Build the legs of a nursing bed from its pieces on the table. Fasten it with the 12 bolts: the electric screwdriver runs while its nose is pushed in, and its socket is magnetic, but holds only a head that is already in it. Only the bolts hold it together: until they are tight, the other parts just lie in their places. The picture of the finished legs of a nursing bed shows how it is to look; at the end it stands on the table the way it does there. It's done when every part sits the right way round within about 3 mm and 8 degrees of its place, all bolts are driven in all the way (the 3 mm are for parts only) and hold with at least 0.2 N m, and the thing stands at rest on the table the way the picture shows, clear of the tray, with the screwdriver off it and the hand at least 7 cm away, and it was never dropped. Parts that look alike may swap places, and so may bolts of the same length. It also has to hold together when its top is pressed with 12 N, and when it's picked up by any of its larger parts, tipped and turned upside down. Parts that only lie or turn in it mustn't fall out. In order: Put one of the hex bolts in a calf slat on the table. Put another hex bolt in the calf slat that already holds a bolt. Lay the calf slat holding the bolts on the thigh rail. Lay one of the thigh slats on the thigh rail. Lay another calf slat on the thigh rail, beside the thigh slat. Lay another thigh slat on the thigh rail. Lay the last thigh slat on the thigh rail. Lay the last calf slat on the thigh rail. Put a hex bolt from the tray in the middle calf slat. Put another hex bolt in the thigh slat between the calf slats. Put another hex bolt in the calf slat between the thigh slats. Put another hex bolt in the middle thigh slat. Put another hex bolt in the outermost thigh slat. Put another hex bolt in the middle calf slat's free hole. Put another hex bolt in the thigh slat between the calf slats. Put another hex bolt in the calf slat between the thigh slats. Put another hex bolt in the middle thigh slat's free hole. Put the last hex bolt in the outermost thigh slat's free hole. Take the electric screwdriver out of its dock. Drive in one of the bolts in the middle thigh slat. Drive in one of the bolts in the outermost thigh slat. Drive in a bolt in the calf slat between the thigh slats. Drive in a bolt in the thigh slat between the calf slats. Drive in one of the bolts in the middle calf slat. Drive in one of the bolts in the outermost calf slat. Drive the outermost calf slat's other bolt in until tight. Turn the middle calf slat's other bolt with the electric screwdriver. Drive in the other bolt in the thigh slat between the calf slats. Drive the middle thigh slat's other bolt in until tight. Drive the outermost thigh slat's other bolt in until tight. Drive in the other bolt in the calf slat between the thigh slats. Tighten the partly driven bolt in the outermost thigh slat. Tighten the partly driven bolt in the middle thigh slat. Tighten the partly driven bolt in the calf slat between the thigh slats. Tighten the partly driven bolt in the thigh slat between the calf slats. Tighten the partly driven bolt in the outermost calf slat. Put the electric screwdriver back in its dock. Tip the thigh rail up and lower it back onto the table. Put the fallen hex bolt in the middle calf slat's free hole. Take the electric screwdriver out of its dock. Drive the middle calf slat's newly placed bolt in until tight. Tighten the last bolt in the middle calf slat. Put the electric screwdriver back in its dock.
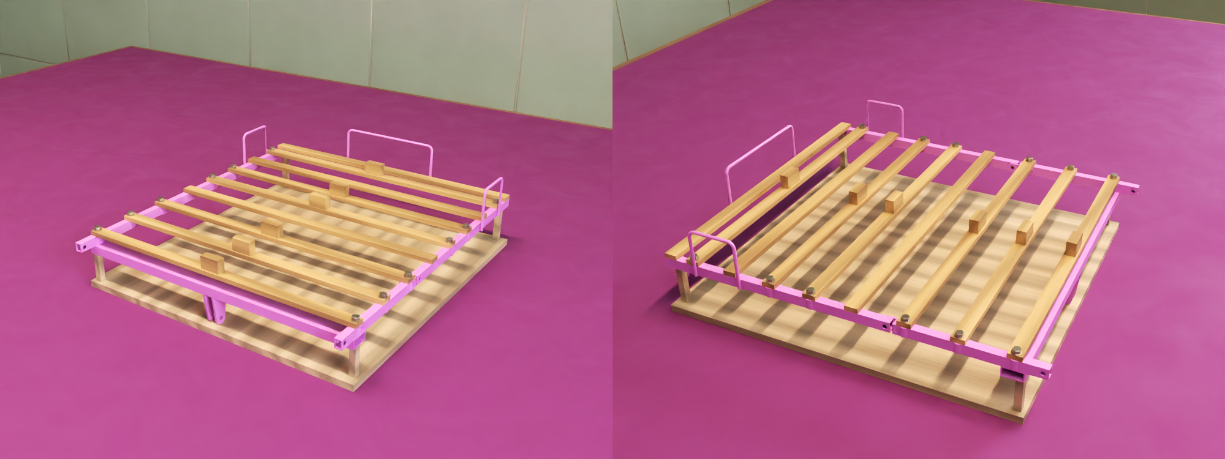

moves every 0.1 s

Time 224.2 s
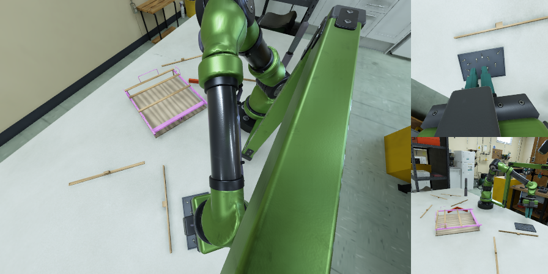C561 R496609245477597492477503597011e509522321

R530502483492487490500
R542503477488482486500
R550503472484480485500
R552503470481481485500
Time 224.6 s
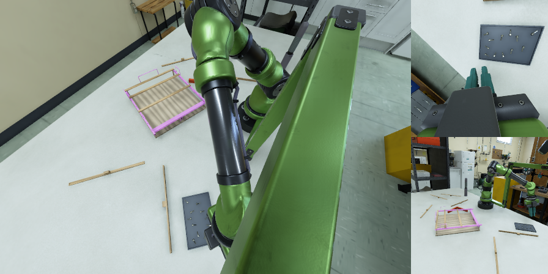C561 R514610235500596470455527585011e504526323

R549501468478484486500
R544499468476487488500e481524502
R531499474479492493500
R519500480482497497500
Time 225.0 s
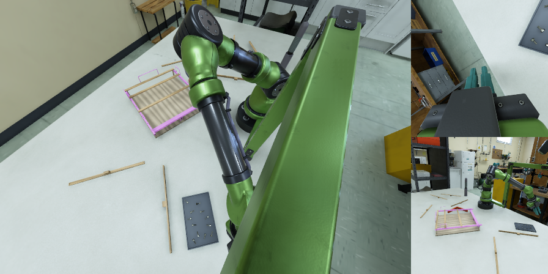C561 R530610223519581445449556565011e497534324

R512501483484500499500e503498495
R509501484486500499500
R503501487488502501500e509492492
R500502492491503503500e510491494
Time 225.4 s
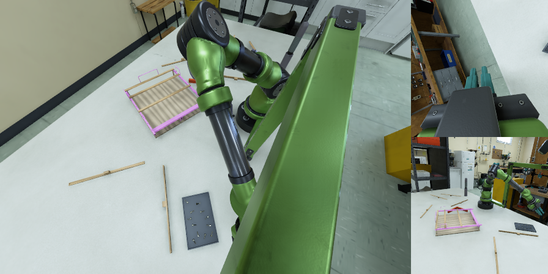C561 R532611217517569429449567553011e500532321

R499504496494502503500
R497502495493503503500e481524503
R495501494492504503500
R494500494491505504500
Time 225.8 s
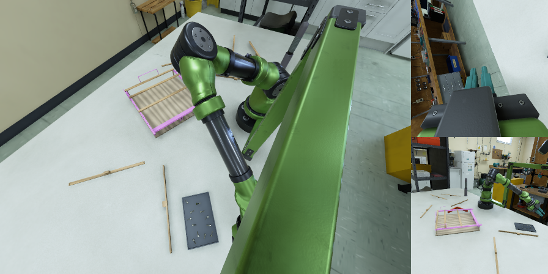C561 R531612215511561422448571548011e495539321

R490501497493507507500
R485501501495508509500
R483502503496509511500
R481503506497510512500
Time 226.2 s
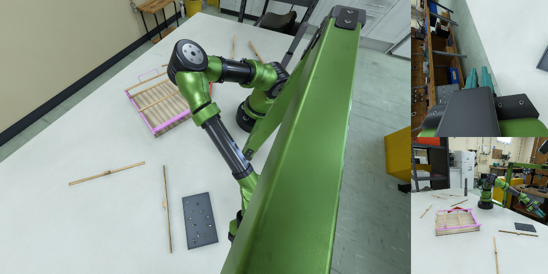C561 R526612215496556417445568549011e491547322

R475506515500512516500
R467507525504514521500
R466507533510514524500
R468507538514513524500
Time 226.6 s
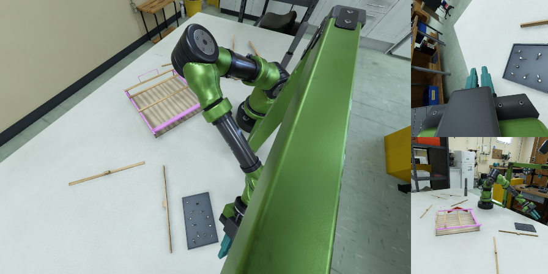C561 R512615226461555426438544565011e495539320

R472508542518511523500
R475509544520509521500
R481512538519507518500
R486514530515506513500
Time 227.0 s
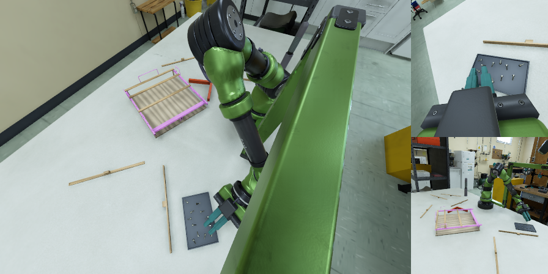C561 R503619242437557446439508579011e505529315

R492513518509504508500e502506489
R497510508
R499507502
R500503500501500500500
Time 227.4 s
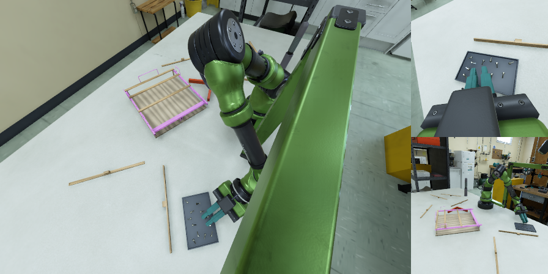C561 R501623246433556451441501581011e505531312

R500500500
hold
hold
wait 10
R500502500
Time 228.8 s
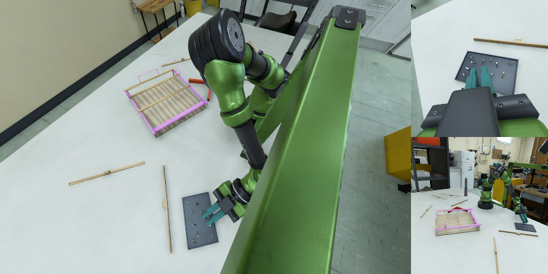C561 R501623246434556451441501581011e506531312

R499504501
R499506501
R500507501
R500507501e494509498
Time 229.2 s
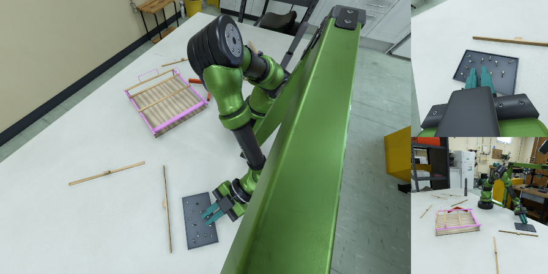C561 R501625246433556451441501581011e505533311

R500505500
R500504500e492509501
R500503500
Re495506502
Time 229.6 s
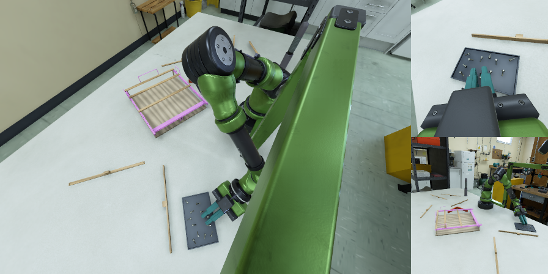C561 R501627246434557451441501581011e502536311

R500501500
hold
hold
R500500500500500500497
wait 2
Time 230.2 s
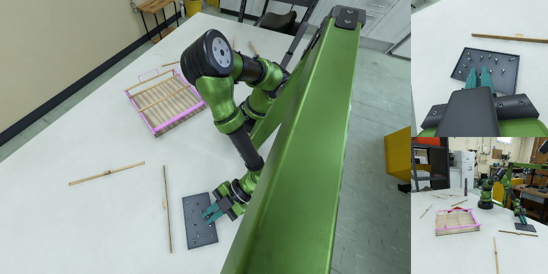C561 R501627246433556451441501581011e501537311

hold
R500500500500500500497
hold
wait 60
R499498500500500500497
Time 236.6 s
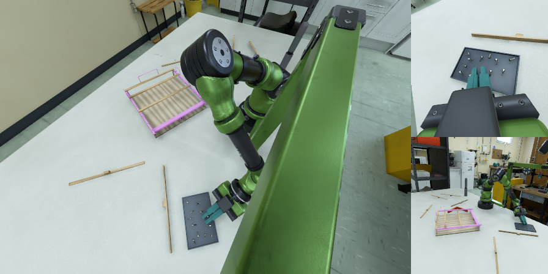C561 R501627246433556451441501581006e501537311

R498494501501500500500
R494490504502500500500
R484487510506500499500
R473487517510501498500
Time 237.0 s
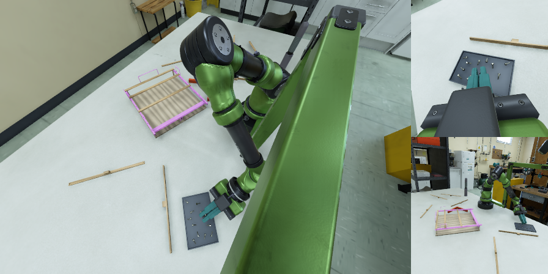C561 R498624248434559454441497581006e501533316

R462489524513501498500
R456491529515501498500
R454492534516501498500
R456492537517501499500
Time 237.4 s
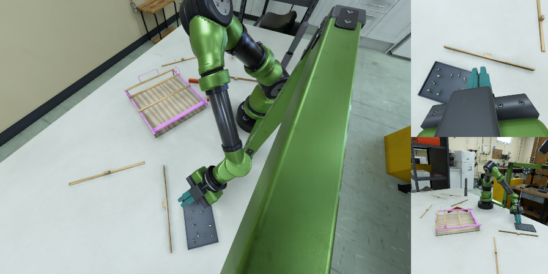C561 R480619260435569469442482580006e501525332

R458492539517501499500
R461492540516501499500
R462491541516501499500
R463490543517501499500e508491517
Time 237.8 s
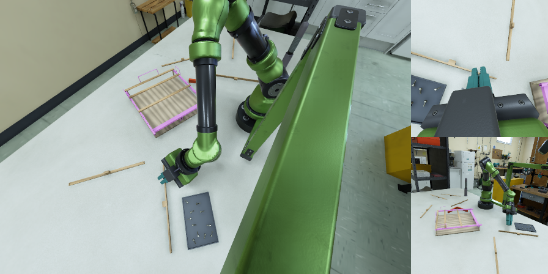C561 R463616278436576487443464574006e506519341

R466490545517501499500
R470491548516501499500
R473491549513500498500
R475491549511499496500
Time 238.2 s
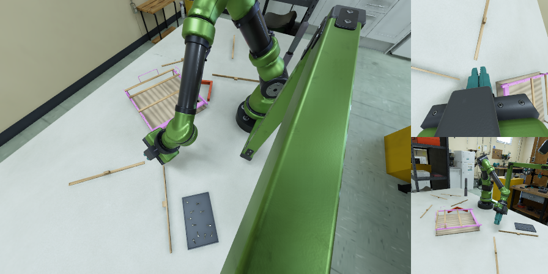C561 R450612298438578505442450564006e509516348

R479492550508497495500
R483494551506496494500
R487496552504496493500e511496529
R489496552504497493500
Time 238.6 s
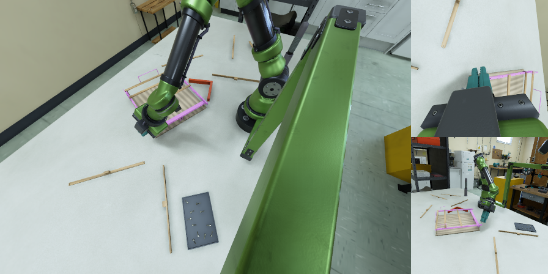C561 R442609319445583510435449556006e514513359

R492495552505497493500
R494494553505496493500
R497494554505496493500
R500493556505496493500e515500525
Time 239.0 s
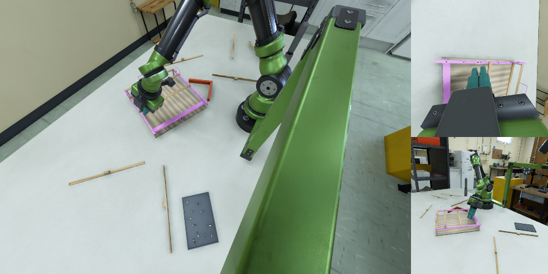C561 R440608339452587513428453551006e520512369

R502493556506496493500
R505494556506496493500
R508495555506496494500
R510495555506496494500
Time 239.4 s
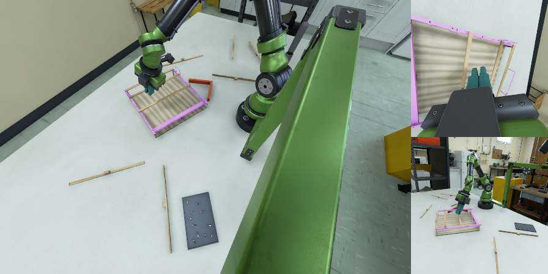C561 R442605366461590518420457542006e527512377

R512495554506496494500e515501517
R514495553506496494500
R518495553507496494500
R521494552507496494500
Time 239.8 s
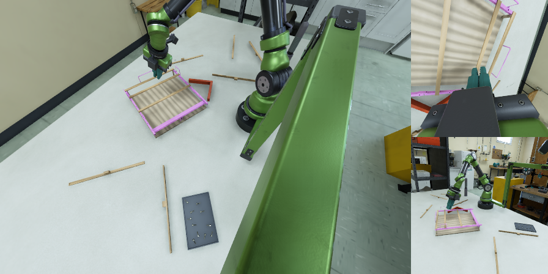C561 R447603386467592523415461534006e534512383

R524493551507496494500
R526493550507496494500
R528492548507497495500e521497504
R530491547507497495500
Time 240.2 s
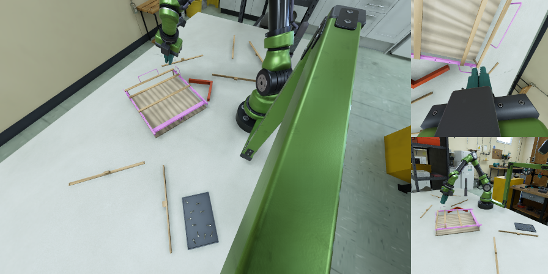C561 R459599410474591531409466525006e542511385

R533492545507496495500e518493493
R535493543507496495500e513489484
R536493541508496495500e509489480
R535496541507496495500e505492484
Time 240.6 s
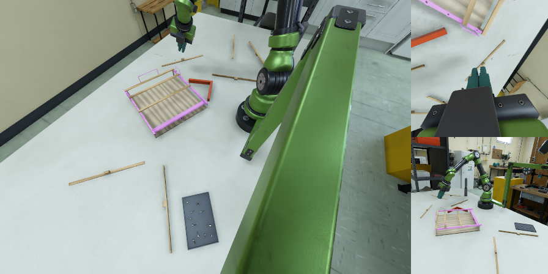C561 R473596429479589539406471516006e548507380

R531506540505494494500e499498496
R525516539503493493500
R520526538502491492500
R518532539501491491500
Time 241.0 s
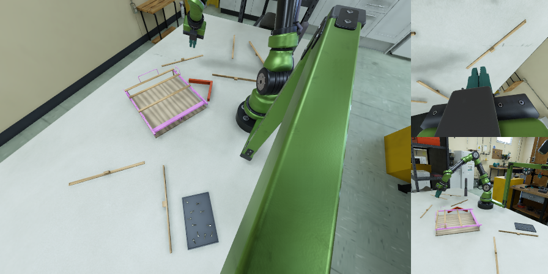C561 R484602446483589542402480504006e548509384

R517535537500490490500
R517535535500490490500
R518534534501491491500
R518532531502492492500
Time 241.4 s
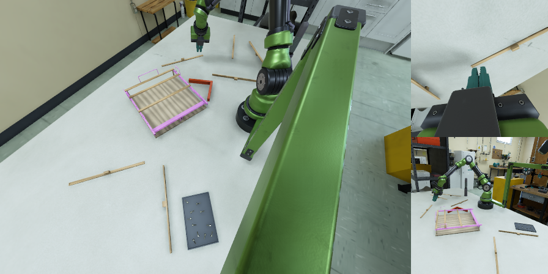C561 R492617461491591540401494490006e547519399

R513529523501494494500
R508523513501496496500
R503515505
R501509501
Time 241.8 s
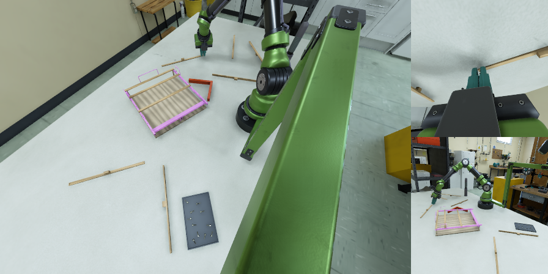C561 R496627468494591541401501484006e545526405

hold
hold
hold
R499500500
hold
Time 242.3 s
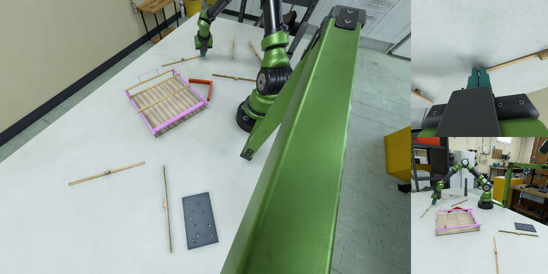C561 R496628468494591541401501484006e545526405

hold
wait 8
R501500501
R501501502
R501502503
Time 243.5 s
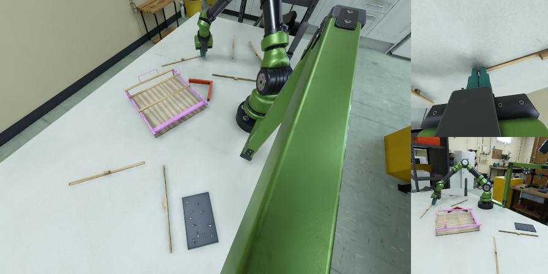C561 R496628468494591541401501484006e545526405

R500502503499500501500
R500501503
R500502502500500500500
R500503501
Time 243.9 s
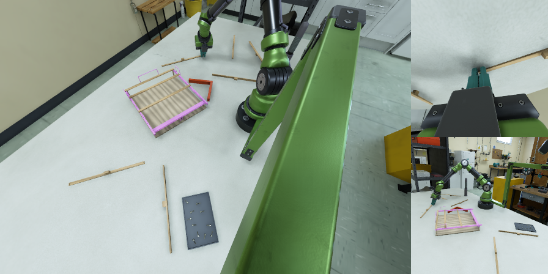C561 R496629469493591540401500484006e545527406

R499503500
R500502500
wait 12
R500501500500500500505
hold
hold
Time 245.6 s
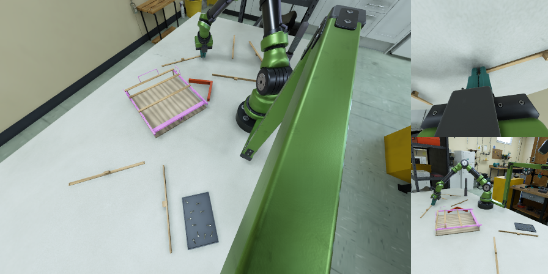C561 R496630469494591540401500484006e545528406

hold
hold
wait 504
R499500499
R498497499
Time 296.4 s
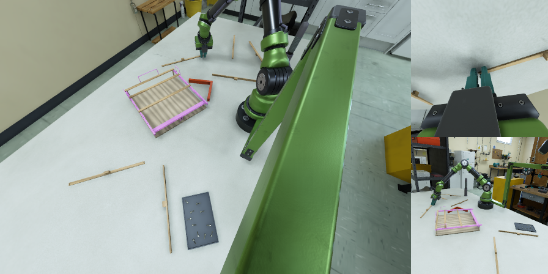C561 R496630469494591540401500484011e545528406

R496492498
R490486493498501500500
R482481487497501499500
R471478480495501499500
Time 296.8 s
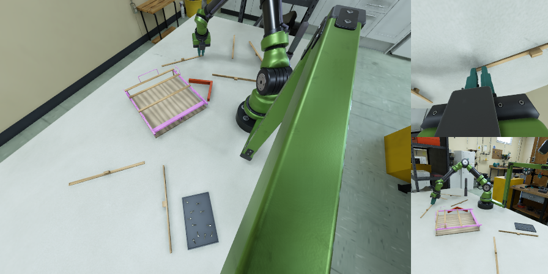C561 R493626467494592539401500485011e544526404

R464477475494502499500
R460478470493502499500
R461480468493502499500
R462482466493502499500
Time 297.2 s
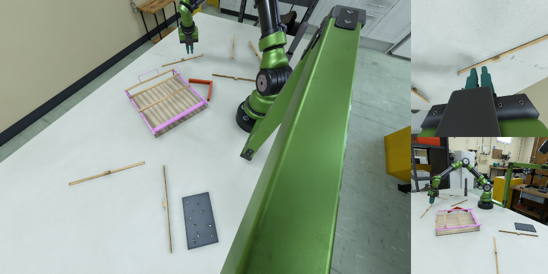C561 R478616456496595530401500487011e537524401

R465484466494502499500
R465486464493501500500
R464487461493502500500e482504494
R465488457493502499500
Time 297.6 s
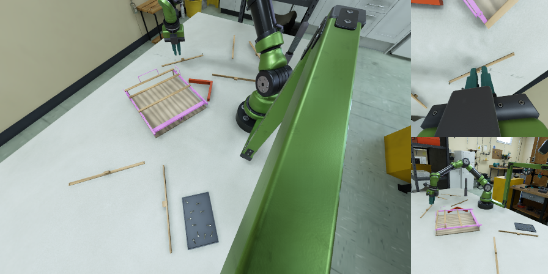C561 R463609440498598521401500490011e528525397

R469490455493502499500
R472491455492502500500
R473492457493502500500
R474493455493502499500
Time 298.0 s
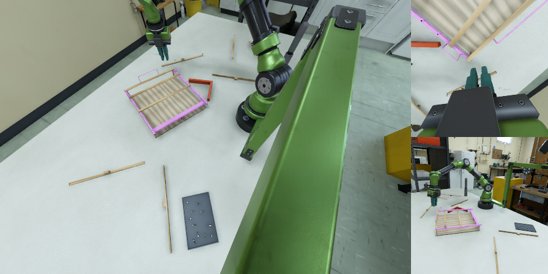C561 R448605419499600509400500493011e521526393

R475493452492502499500
R478493448492502500500
R480494446492502500500
R482495447493502500500e488503491
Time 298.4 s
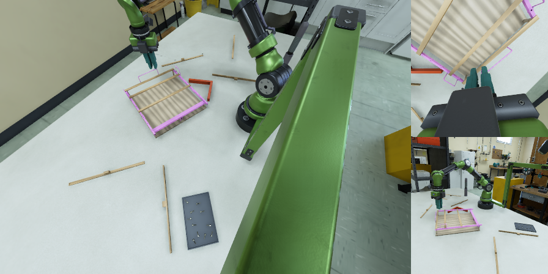C561 R439602397500600498400500497011e514527387

R484497450493502500500
R487497450493502500500
R489496446492502500500
R490497444492502500500
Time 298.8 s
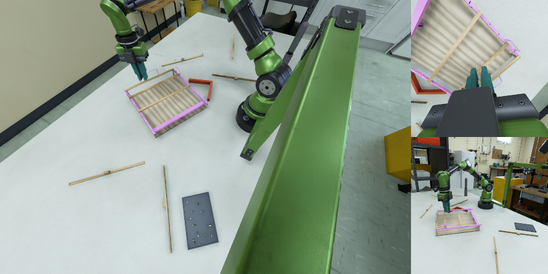C561 R433600375500599488400500500011e509528383

R491498443492502500500
R493499443492502500500
R496499444492502501500
R499499445492502501500
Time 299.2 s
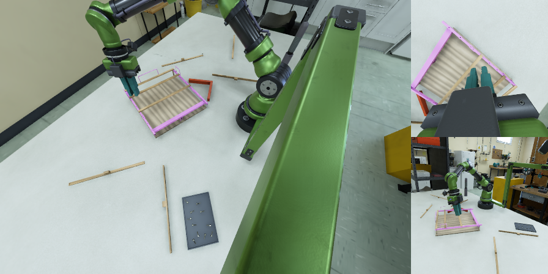C561 R430600351500597477400500502011e505528378

R502499448492502500500
R505498447492502500500
R508498445492502501500e498498493
R511498444492502501500
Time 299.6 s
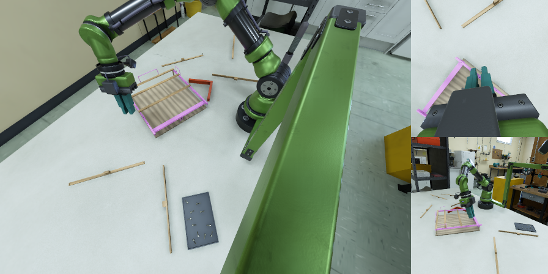C561 R432599328498594466400500505011e504527374

R513498446492502501500
R514499448492502501500
R514500450493502500500
R516501450493502500500
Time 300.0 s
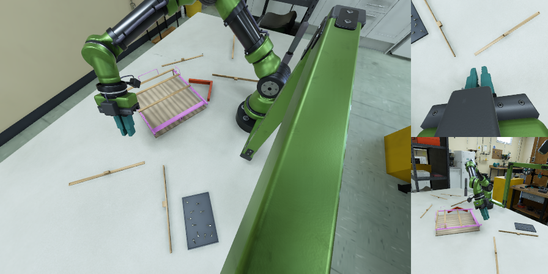C561 R437599308496590457400500508011e504526370

R520501449492502501500
R523502450492502501500
R525503451492502501500
R526504454492502501500
